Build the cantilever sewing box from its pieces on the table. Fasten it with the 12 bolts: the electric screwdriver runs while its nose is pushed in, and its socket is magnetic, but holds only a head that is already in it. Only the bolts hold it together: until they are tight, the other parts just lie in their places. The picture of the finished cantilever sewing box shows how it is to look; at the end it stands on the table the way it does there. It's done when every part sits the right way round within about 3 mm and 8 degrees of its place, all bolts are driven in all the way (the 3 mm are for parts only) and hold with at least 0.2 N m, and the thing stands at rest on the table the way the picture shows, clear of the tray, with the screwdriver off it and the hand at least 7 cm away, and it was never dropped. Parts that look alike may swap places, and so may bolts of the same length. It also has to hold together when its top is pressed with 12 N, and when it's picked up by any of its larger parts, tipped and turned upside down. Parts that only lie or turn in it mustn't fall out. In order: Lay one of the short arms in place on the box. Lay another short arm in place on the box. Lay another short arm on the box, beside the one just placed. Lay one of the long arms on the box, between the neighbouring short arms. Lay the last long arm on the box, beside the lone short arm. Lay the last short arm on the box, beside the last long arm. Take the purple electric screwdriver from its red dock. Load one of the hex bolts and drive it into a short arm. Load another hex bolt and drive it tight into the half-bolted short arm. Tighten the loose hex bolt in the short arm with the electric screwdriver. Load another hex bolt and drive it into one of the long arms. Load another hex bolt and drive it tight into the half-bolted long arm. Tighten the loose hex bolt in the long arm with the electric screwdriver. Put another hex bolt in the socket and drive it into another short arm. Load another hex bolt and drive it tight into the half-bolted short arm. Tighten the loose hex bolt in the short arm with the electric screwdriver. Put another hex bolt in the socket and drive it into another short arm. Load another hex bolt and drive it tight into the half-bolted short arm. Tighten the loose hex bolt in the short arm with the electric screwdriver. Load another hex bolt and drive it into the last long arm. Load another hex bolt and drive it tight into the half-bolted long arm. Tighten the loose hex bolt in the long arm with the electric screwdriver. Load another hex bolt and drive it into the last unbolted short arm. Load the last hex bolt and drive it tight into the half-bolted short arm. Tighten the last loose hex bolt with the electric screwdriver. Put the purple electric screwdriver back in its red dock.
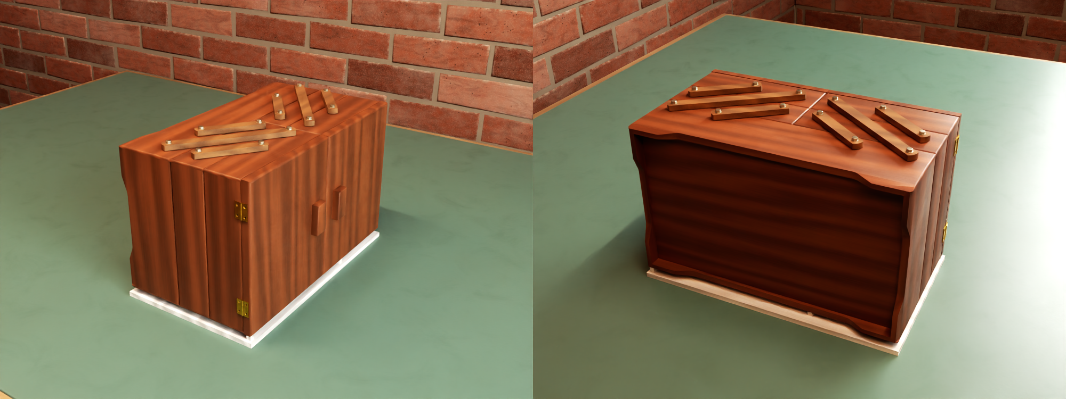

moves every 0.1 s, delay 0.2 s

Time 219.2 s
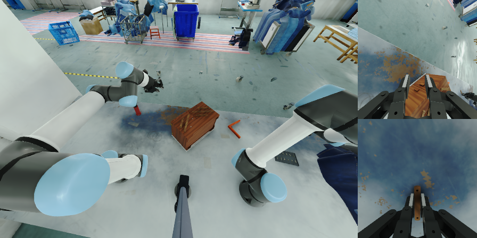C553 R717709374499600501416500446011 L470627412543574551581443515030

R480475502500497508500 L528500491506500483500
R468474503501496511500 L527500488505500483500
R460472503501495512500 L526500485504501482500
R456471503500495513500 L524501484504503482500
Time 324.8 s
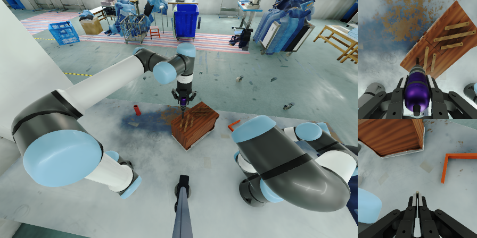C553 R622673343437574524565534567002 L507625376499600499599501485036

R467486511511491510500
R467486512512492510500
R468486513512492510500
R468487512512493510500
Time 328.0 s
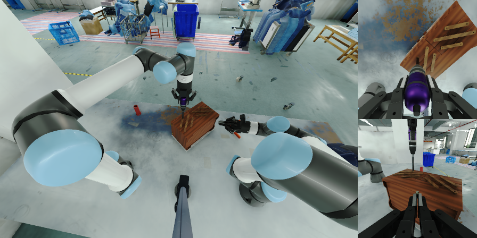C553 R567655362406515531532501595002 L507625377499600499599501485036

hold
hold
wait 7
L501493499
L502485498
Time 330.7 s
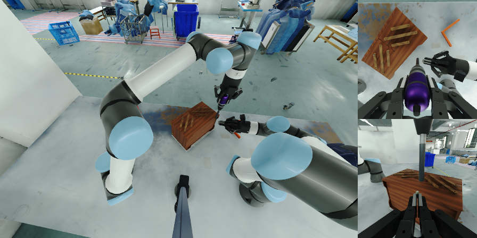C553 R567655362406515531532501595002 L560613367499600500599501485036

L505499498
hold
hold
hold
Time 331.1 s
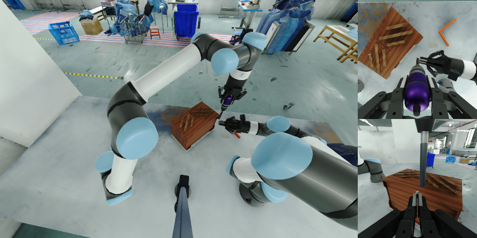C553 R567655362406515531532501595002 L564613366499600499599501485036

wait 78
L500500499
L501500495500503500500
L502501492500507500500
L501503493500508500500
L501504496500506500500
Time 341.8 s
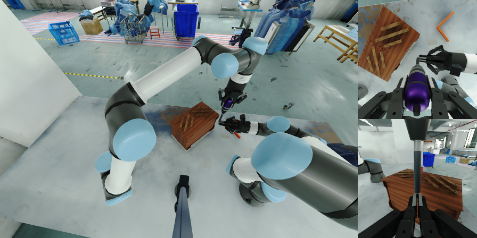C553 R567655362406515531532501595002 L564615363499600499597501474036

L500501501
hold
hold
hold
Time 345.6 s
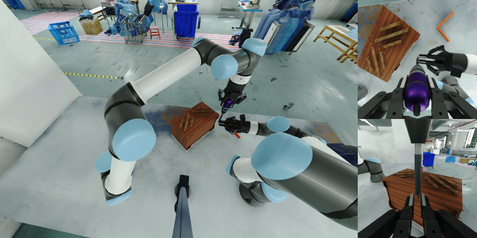C553 R567656362406516531532501595012 L564616363499600499597501474036

R525500491495500496503 L475494500
R529503490491499494494 L466497497500498500500
R530508489488500492500 L460499496500498500500
R530512489487501490500 L458500496500498500500
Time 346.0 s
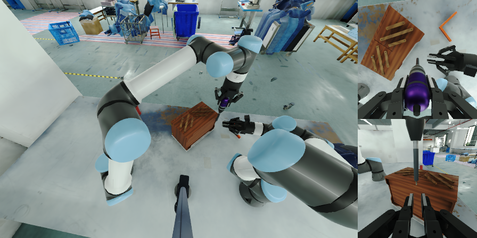C553 R574655359407519531533503595015 L558614364499600499597501475036

R531513489486502490500 L457500498500498500500
R532513489486503490500 L458500498500498501500
R532513488486504489500 L458501497500498501500
R533513488487505489500 L458501496500498501500
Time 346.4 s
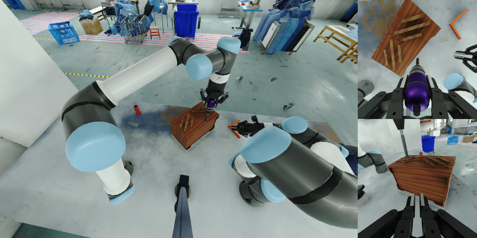C553 R588659354411535528535516592008 L540615362500600499598500478036

R534513489487506489500 L459501496501498501500
R534515490487507489500 L461502497501498501500
R533516491487508489500 L465502496500498500500
R532516490488508490500 L469503497500498500500
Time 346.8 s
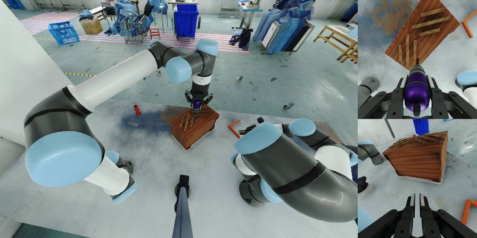C553 R602665349419553526545528585008 L522616361499600499598501481036

R532516488488509490500 L474502497500498501500
R533516487488509490500 L479502498
R534515487488510489500 L486502499500499501500
R535514488489511489500 L492502500
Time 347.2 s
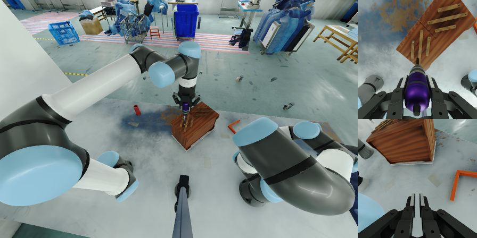C553 R616672345430568524559535573008 L508617359499600499599500484036

R534513488490511490500
R533514488490511490500
R532514488490511490500 L500499500
R533514488490512490500
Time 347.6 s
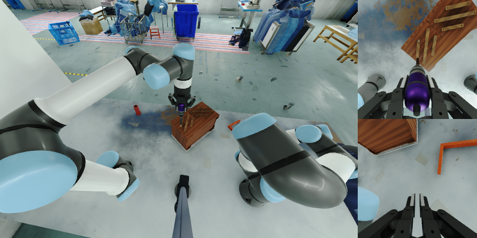C553 R630678339444580522574536557008 L504619359499600499599501485036

R533514487490512491500
R532514488491512491500
R533514489491513490500
R532514490492513490500
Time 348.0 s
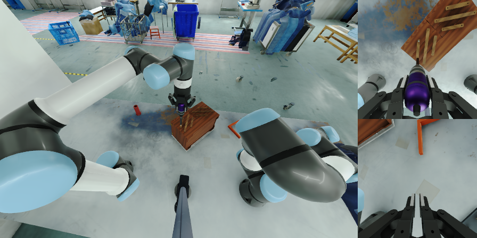C553 R644684334458589518586533538008 L504619359499600499599501485036

R534515490492513490500
R533515489492513491500
R530514489492514490500
R526512490493514490500
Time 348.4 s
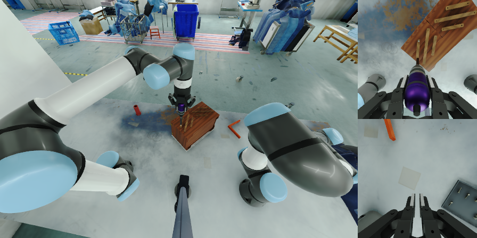C553 R658690329473595514595525517008 L504618359499600499599501485036

R524512491494514490500
R521512492494514490500
R517510493493514491500
R513509495494512492500
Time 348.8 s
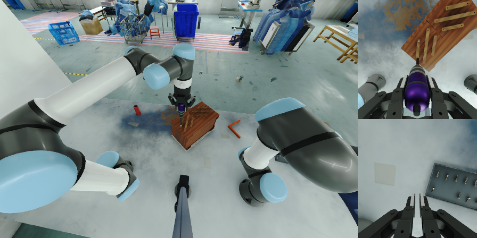C553 R670696325487599508599514495008 L504618359499600499599501485036

R509510496496508494500
R505509498498504496500
hold
hold
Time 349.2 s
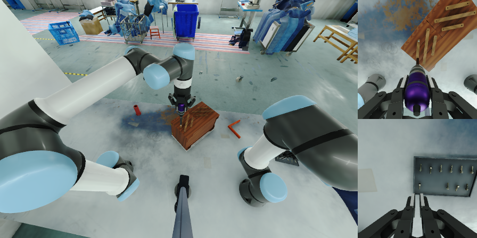C553 R676700322498600501598502478008 L504618359499600499599501485036

hold
hold
hold
hold
hold
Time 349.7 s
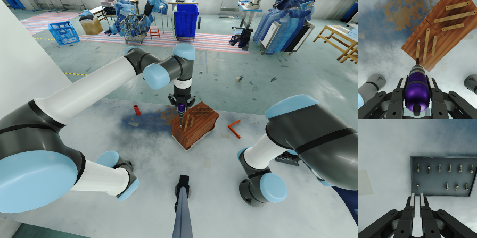C553 R676702322499600500597501477008 L504618359499600499599501485036

hold
hold
hold
hold
hold
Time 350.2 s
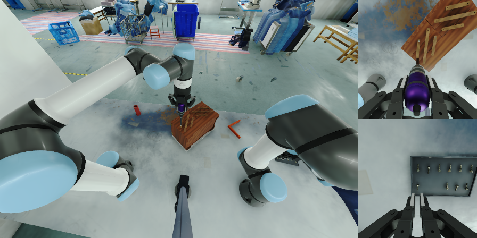C553 R676702322499600500597501477008 L504618359499600499599501485036

hold
hold
hold
hold
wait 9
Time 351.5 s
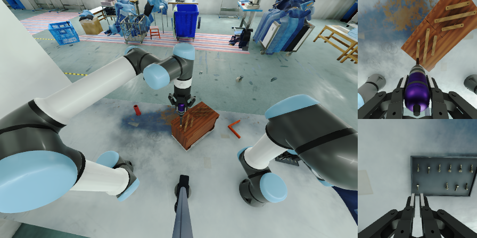C553 R676702322499600500597501477008 L504618359499600499599501485036

hold
hold
hold
hold
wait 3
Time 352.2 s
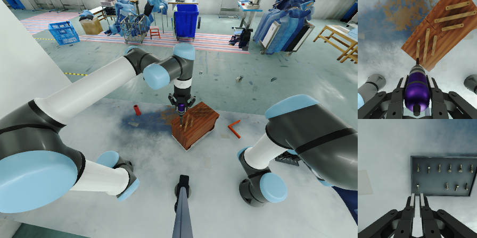C553 R676702322499600500597501477008 L504618359499600499599501485036

hold
hold
hold
hold
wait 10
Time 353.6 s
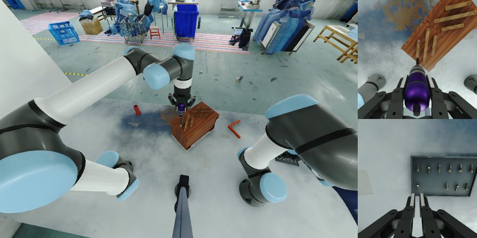C553 R676702322499600500597501477008 L504618359499600499599501485036

hold
hold
hold
hold
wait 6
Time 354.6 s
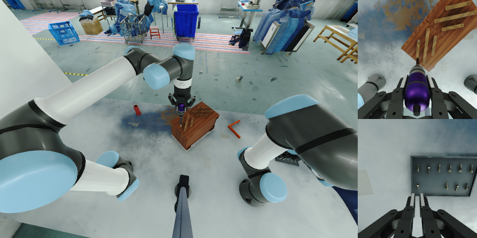C553 R676702322499600500597501477008 L504618359499600499599501485036

hold
hold
hold
hold
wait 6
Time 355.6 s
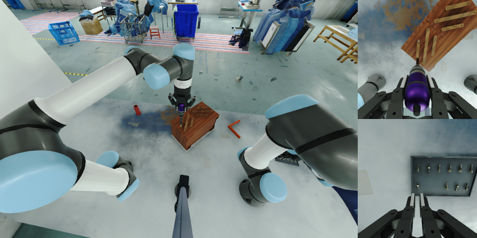C553 R676702322499600500597501477008 L504618359499600499599501485036

hold
hold
hold
hold
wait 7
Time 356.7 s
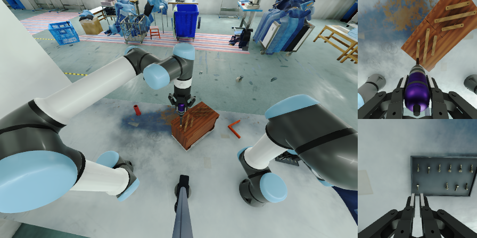C553 R676702322499600500597501477008 L504618359499600499599501485036

hold
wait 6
R501503500 L500501500
R503508501 L499506500
R503511501500501500500 L499508500
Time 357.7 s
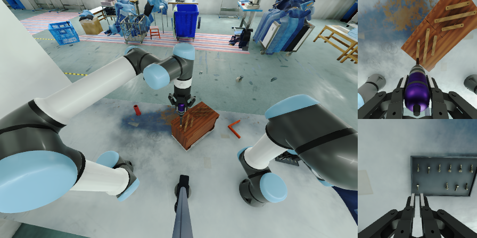C553 R676702322500600500597500477008 L504619359499600499599501485036

R501510501 L499506501
R499507500 L499503501
R499503500
R500501500
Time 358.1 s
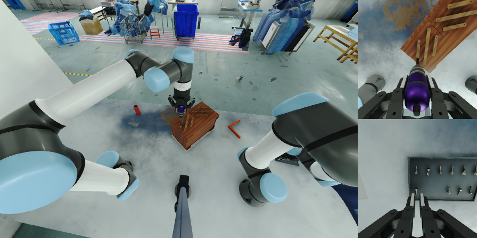C553 R677706322499600500597501476008 L503622360499600499599501485036

hold
hold
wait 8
R500502500 L500500501
R500504500
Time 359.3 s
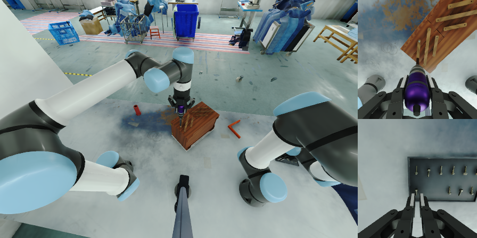C553 R677706322499600500597501476008 L503622360499600499599501485036

R500505500 L500501500
R500504499 L500501500
R500503499 L500501500
R501502500 L500500500
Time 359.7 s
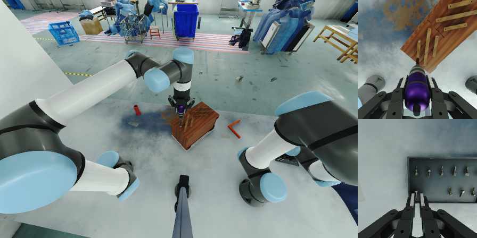C553 R677708322499600500597501476008 L503622360499600499599501485036

R503502500 L500500500
R503503500
R502502500
hold
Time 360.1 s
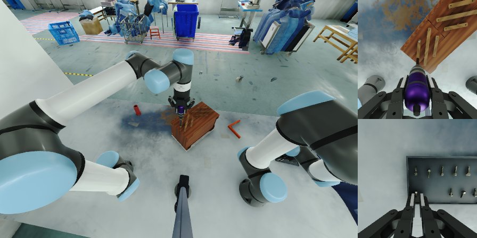C553 R678709322499600500597501476008 L503623360499600499599501485036

hold
hold
hold
hold
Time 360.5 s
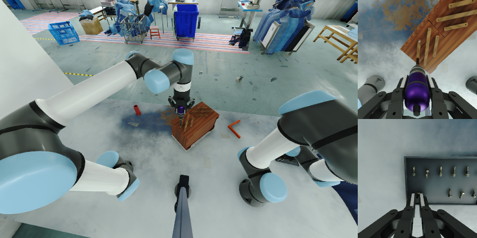C553 R678709322499600500597501476008 L503623360499600499599501485036

hold
hold
hold
hold
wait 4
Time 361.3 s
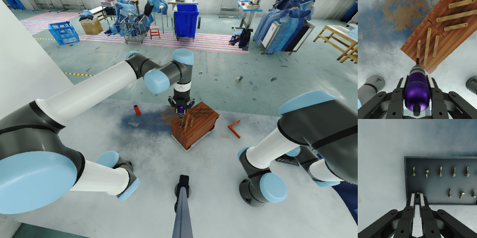C553 R678709322499600500597501476008 L503623360499600499599501485036

hold
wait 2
R500501500500500500497
L500500500
L500501500
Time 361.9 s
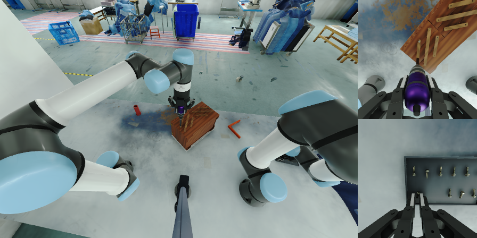C553 R678709322499600500597501476008 L503623360499600499599501485036

L499502499
hold
L500500500
L500501500
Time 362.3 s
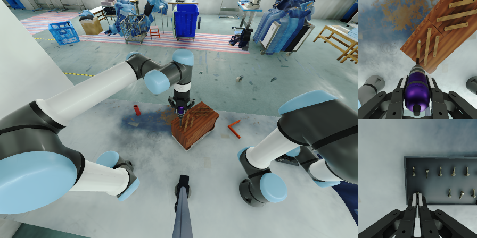C553 R678709322499600500597501476002 L503624360499600499599501485036

hold
R500499500
R500493499
R500487499
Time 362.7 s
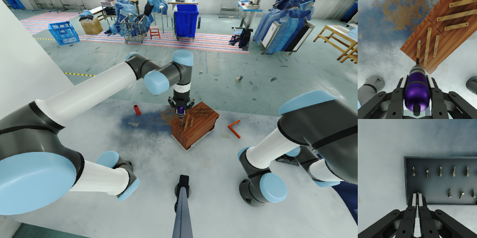C553 R678709322499600500597501476002 L503624360499600499599501485036

R500484500
R500488500
R500494500
hold
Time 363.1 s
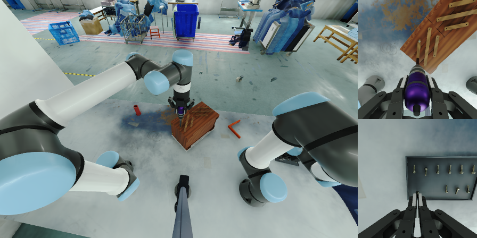C553 R678704322500600500597500476002 L503624360499600499599501485036

hold
hold
hold
hold
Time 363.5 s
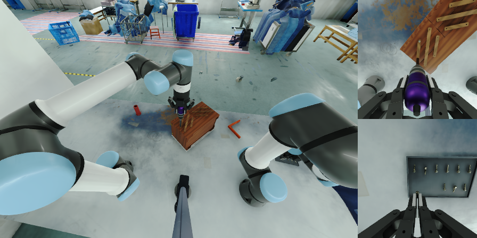C553 R678703322499600500597500476002 L503624360499600499599501485036

hold
hold
hold
hold
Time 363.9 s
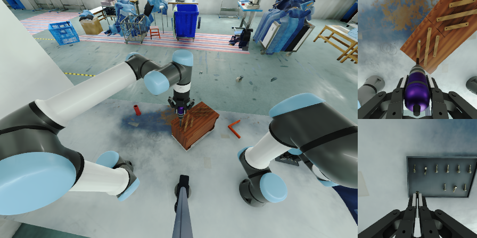C553 R678703322499600500597501476002 L503624360499600499599501485036

hold
hold
hold
hold
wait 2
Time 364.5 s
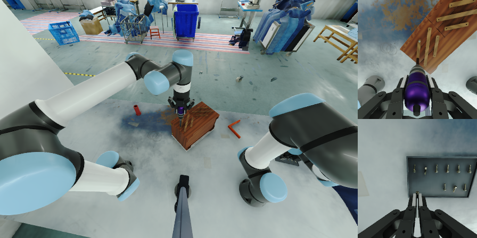C553 R678703322499600500597501476002 L503624360499600499599501485036

R498496501501498502500 L500501500
R496491502503494504500 L500503501
R490488504504490505500 L500504501
R482487507505488507500 L500505500
R477486509506487508500
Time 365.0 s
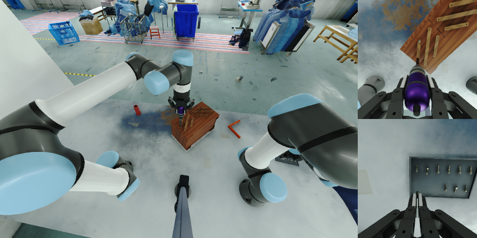C553 R677702322497600501598503478002 L503624360499600499599501485036

R475485511507487509500 L500504500
R472485511507487509500 L500504501
R470485511507487509500
R469484512507487509500
